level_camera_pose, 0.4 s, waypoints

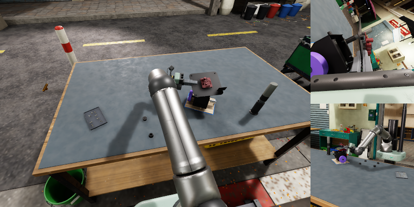R 229 520 672, 99 1 -14, -4 -94 -35, 2. Base. Camera 683, 0 71 70, 100 0 0
R557630418599501486496406465002 B500500500

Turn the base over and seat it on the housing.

R557620418599499486489436424000
